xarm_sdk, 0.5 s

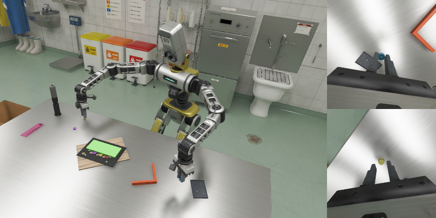R 523 -427 38, 0 0 -100, 21 98 0, 30. L 544 445 106, 0 0 -100, -31 -95 0, 19. Base. Camera 1235 804 986, -68 -50 -53, -64 77 9
right.set_servo_cartesian([523.1, -427.4, 38.2, 179.9, 0.0, 168.1])
right.set_gripper_position(235)
left.set_servo_cartesian([544.3, 444.8, 105.7, 179.8, 0.2, -18.3])
left.set_gripper_position(149)
base.move(0.0, 0.0, 0.0)

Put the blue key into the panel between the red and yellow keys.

right.set_servo_cartesian([523.9, -428.0, 25.7, 179.9, 0.0, 168.1])
left.set_gripper_position(70)
